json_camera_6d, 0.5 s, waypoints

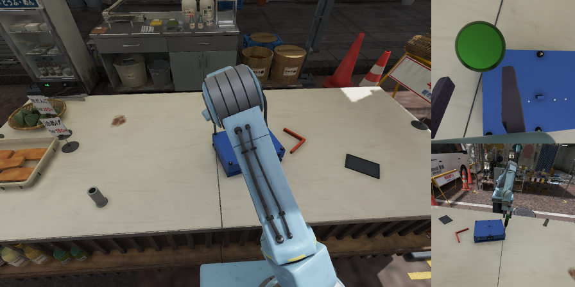R 14 -141 895, -6 10 99, 82 -56 11, 56. Base. Camera 807, 0 -70 -72
{"arm": {"position": [0.014, -0.141, 0.895], "rotation": [-0.565, -0.823, 0.048, 0.823, -0.559, 0.107], "gripper": 0.056}, "base": [0.000, 0.000, 0.000]}

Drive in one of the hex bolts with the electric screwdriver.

{"arm": {"position": [0.014, -0.142, 0.894], "rotation": [-0.565, -0.824, 0.048, 0.823, -0.558, 0.107], "gripper": 0.056}, "base": [0.000, 0.000, 0.000]}
